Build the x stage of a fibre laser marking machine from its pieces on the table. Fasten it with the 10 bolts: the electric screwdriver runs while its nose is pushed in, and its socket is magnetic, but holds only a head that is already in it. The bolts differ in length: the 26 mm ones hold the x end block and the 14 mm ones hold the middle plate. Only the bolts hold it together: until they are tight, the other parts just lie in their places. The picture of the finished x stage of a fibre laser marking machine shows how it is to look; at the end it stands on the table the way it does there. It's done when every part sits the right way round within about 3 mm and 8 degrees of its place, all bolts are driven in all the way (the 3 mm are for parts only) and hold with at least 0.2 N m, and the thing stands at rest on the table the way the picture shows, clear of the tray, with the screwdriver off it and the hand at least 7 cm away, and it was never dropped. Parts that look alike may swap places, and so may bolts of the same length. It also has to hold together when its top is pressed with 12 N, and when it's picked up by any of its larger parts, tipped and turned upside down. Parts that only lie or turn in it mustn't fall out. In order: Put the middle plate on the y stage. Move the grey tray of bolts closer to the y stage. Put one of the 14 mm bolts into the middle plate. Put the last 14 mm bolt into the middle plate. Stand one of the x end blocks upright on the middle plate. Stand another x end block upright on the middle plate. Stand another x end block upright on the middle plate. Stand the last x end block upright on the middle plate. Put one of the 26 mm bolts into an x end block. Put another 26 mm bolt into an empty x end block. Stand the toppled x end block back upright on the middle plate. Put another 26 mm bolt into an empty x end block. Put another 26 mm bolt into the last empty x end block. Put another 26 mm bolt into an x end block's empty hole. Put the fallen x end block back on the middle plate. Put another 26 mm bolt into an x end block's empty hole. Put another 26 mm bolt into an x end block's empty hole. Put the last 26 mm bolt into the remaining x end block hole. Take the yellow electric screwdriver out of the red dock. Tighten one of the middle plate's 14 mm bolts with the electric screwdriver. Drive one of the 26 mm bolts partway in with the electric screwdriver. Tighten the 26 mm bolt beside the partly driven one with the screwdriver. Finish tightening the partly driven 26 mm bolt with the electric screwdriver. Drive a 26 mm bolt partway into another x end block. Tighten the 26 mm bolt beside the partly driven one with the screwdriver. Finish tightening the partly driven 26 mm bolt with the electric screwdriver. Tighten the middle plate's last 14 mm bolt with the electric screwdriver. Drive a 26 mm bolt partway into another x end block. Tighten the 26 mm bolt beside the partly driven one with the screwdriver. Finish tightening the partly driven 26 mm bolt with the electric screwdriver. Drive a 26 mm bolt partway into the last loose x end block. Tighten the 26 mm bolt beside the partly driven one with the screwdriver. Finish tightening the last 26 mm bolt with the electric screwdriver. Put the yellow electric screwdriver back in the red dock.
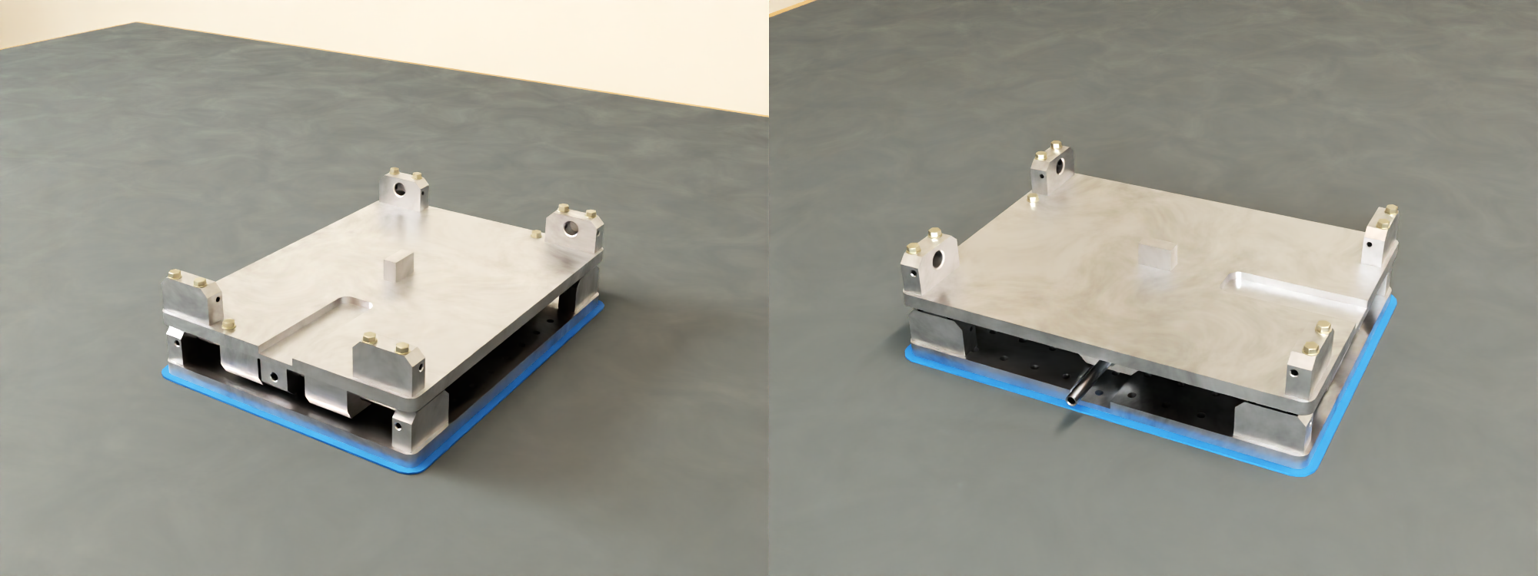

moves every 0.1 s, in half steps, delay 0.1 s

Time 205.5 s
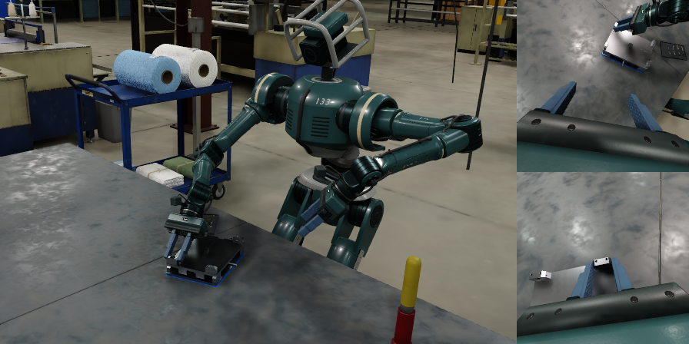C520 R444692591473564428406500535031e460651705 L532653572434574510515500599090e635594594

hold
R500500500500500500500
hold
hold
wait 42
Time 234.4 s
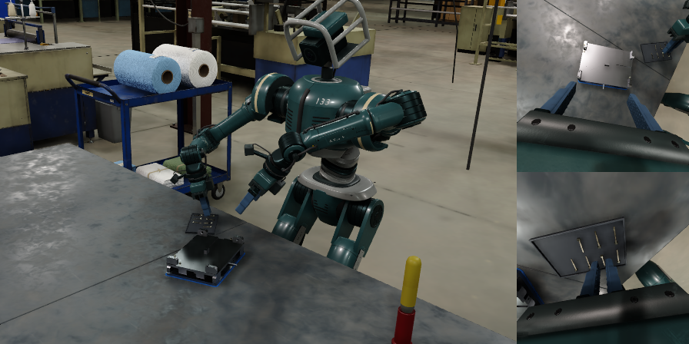C520 R462697682525597499502500600012e454653756 L495648591449583522540500592090e594577587

R498520502
R500516502
R500510500
R500506500
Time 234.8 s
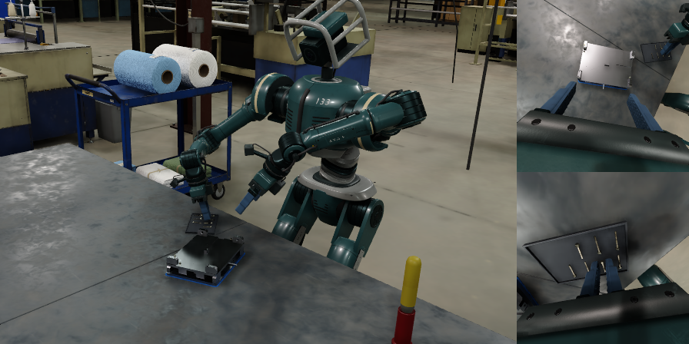C520 R462701682525597500502500600012e454654756 L495648591449583522540500592090e594577587

R500504500
R500502500500500500488
hold
hold
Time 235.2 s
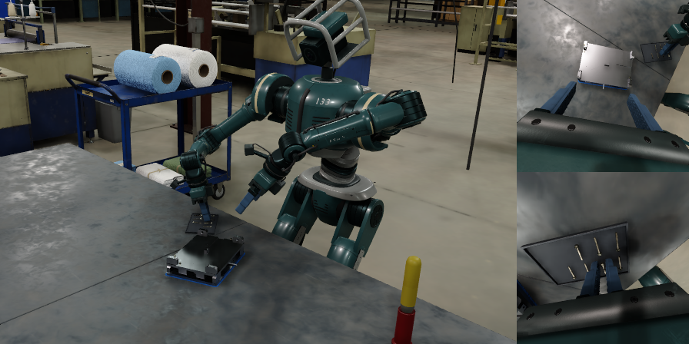C520 R462701682525597499502500600009e454654756 L495647591449583522540500592090e594577587

hold
hold
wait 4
Re488484503
hold
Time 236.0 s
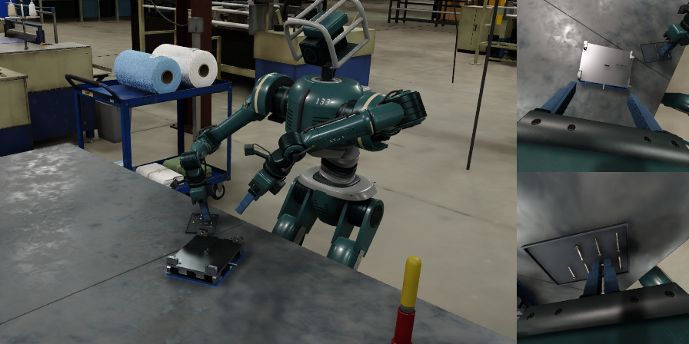C520 R462701682525597499502500600006e454654756 L495648591449583522540500592090e593577587

hold
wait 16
R500498500
R500494500
R500486498496498500500
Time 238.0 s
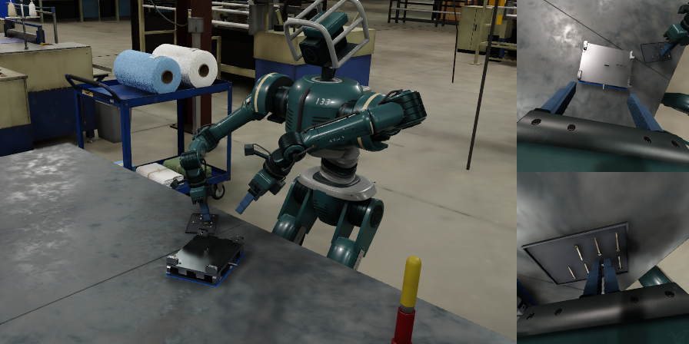C520 R462701682525597499502500600006e453652756 L495648591449583522540500592090e594578587

R501476494490492501500
R499468490481484504500
R498462482471476507500
R497462474463468510500
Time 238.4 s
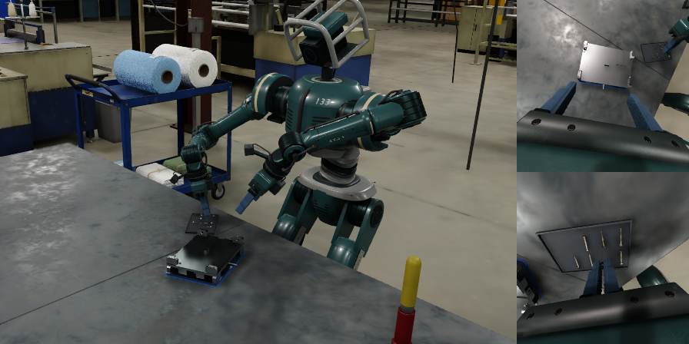C520 R462695680524597491493510599006e452651758 L495648591449583522540500592090e594577587

R497462466456464514500
R500466460456464516500
R499468454456464520500
R497470453457464524500
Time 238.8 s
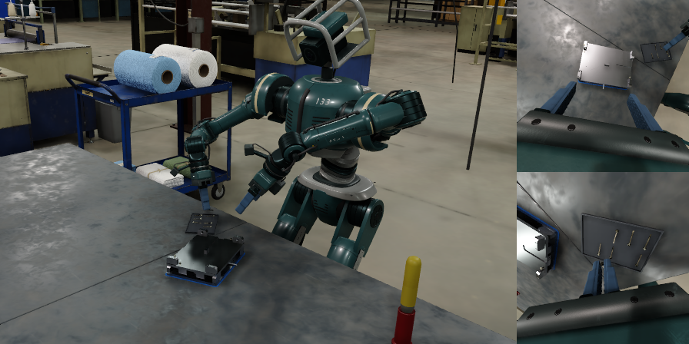C520 R461688672519593467465538586006e452648763 L495647591449583522540500592090e594578587

R497472453457466526500
R497474451457468530500
R497474449459470532500
R499474450460470534500
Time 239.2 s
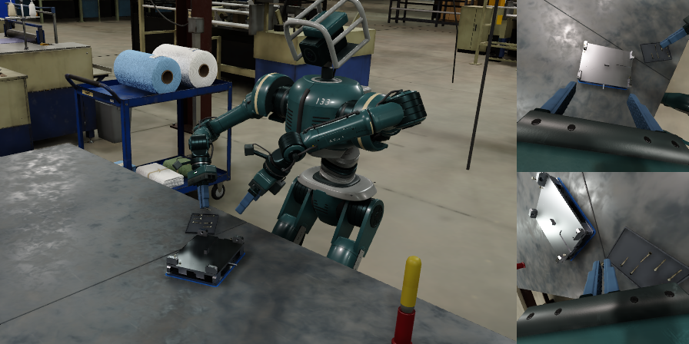C520 R460682662512581443437550559006e453647766 L495648591449583522540500592090e594578587

R499476448462472538500
R499480448462474540500
R499484448462478540500
R499486450463480545500
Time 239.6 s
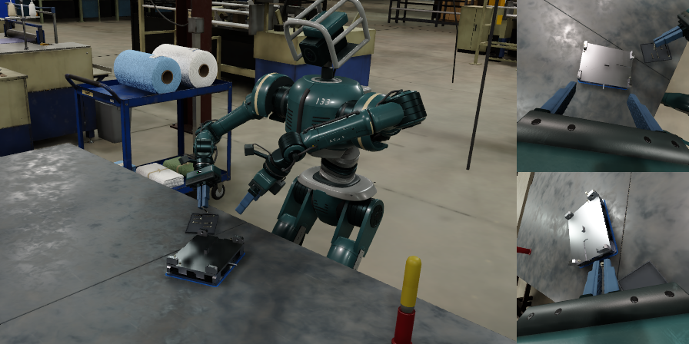C520 R460677650505564424414541529006e455650766 L495648591449583522540500592090e594577587

R499492450465482547500
R499500454467486545500
R500510462472488541500
R501518474478492534500
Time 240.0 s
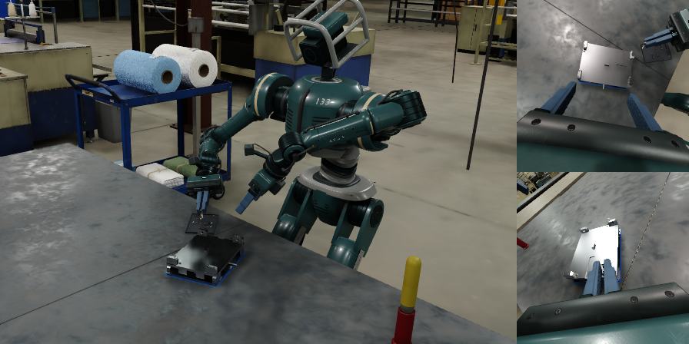C520 R459676639497543410402514510006e459656764 L495648591449583522540500592090e594577587

R499520486486496523500
R499518494491498511500
R498512498496498504500e514512501
R498506500
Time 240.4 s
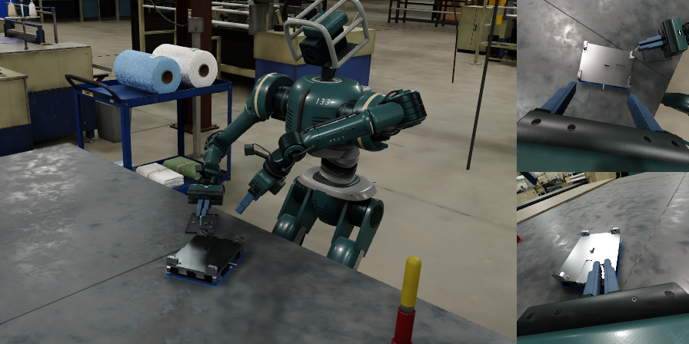C520 R459680636494534406400500506006e463661763 L495648591449583522540500592090e593577587

hold
R500502500
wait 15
R502502500
R502506502
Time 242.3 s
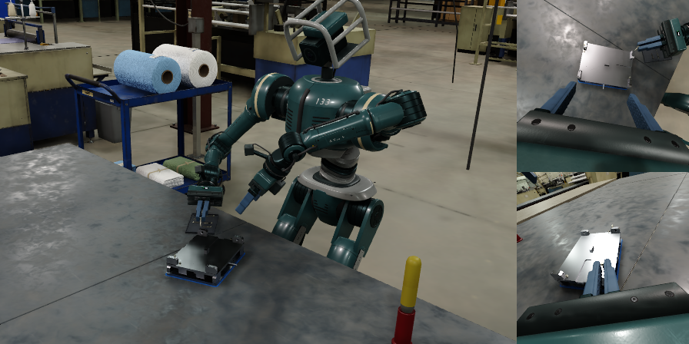C520 R459681636495534406400500506006e465662763 L495648591449583522540500592090e594577587

R502508502
R500506502
R500506502
R500506502
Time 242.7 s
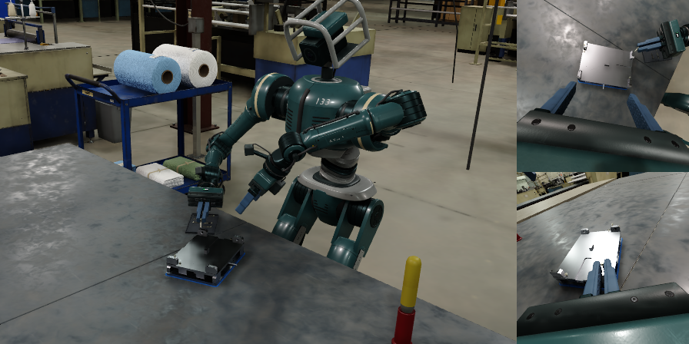C520 R459682637495534406400500506006e465662763 L495648591449583522540500592090e594577587

R500506500
R500506500
R500504500
R500506500
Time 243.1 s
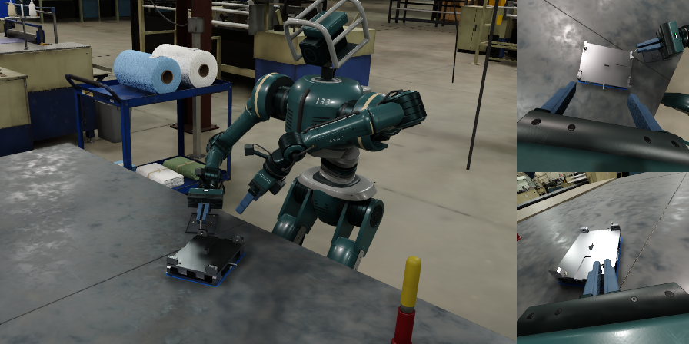C520 R459684637495534406400500506006e465663763 L495648591449583522540500592090e594577587

R500508500
R500510500
R500506500
R502506502
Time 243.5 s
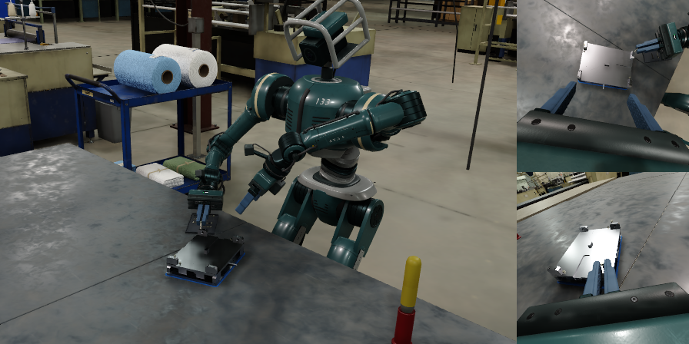C520 R459685637495534406400500506006e466663763 L495648591449583522540500592090e594578587

R500506500
hold
R500500500
hold
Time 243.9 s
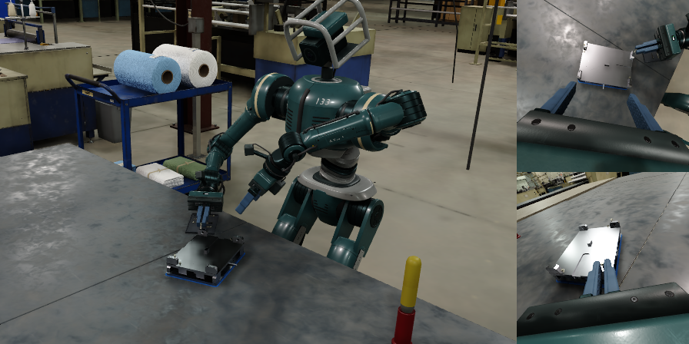C520 R459686637495534406400500506006e466663763 L495648591449583522540500592090e594577587

Re557542496
hold
hold
hold
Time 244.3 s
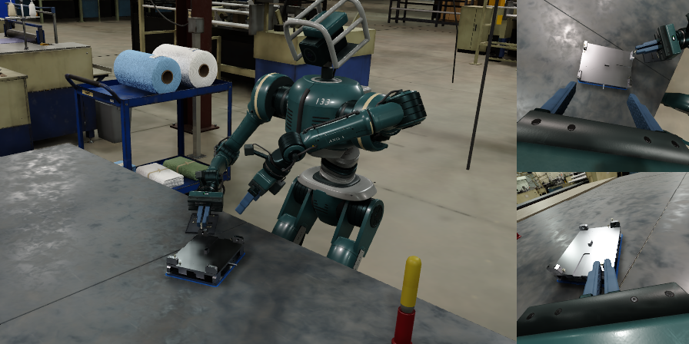C520 R460686637495534406400500505006e473668763 L495647591449583522540500592090e594577587

hold
hold
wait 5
R500500500500500500514
R500500500500500500511
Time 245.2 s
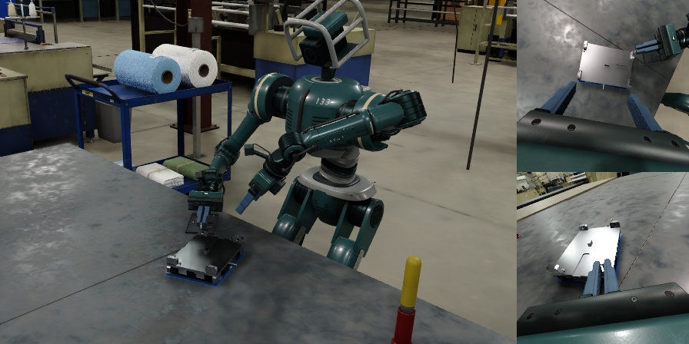C520 R459686637495534406400500506006e473668763 L495648591449583522540500592090e594577587

hold
hold
hold
R500498502
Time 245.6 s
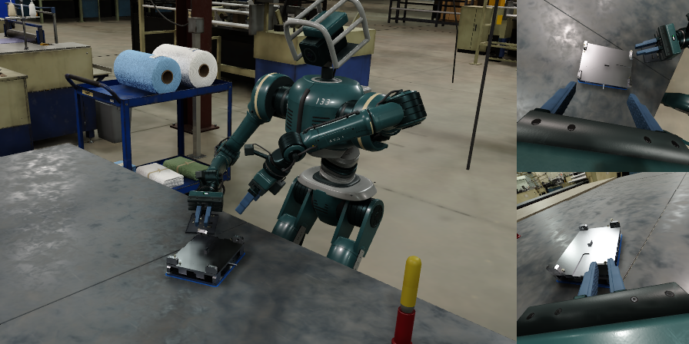C520 R459686637495534406400500506017e473668763 L495648591449583522540500592090e594577587

R499494506
R499490510
R501484512502500502500
R501476514505500507500
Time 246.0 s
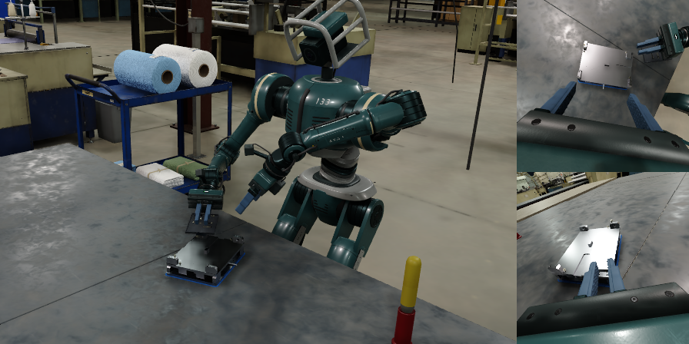C520 R459684639495534406400500506017e473668764 L495648591449583522540500592090e594577587

R500470516509498513500
R502472518518494522500
R504478520527490531503e466476499
R504488522534486540500
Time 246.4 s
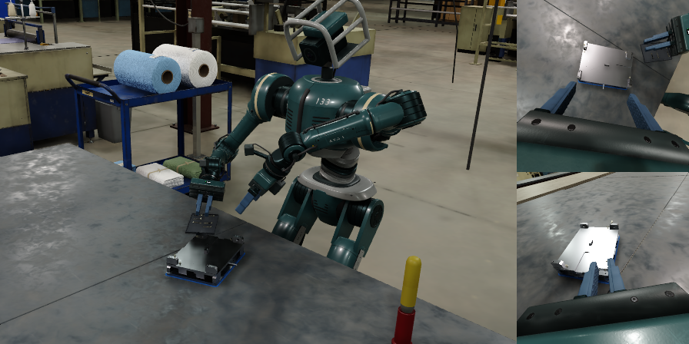C520 R460678642493542410401487502017e472666766 L495648591449583522540500592090e594577587

R503500526540484544495
R505512531542480542500
R507518533542478540500
R507522531542476538500
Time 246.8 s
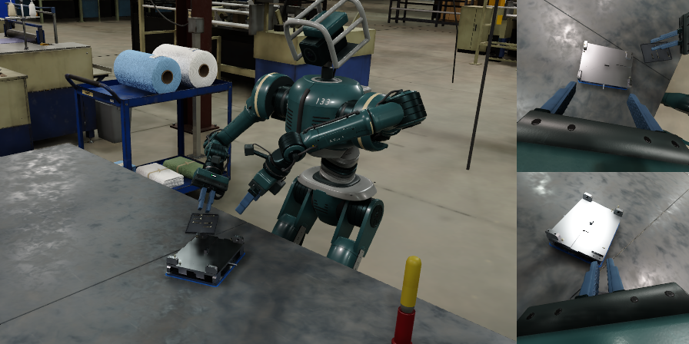C520 R460679649486564424411458481014e463660763 L495648591449583522540500592090e593577587

R505522529543472536500
R505524529545470533500
R505526527545470529500
R507528527546466527503
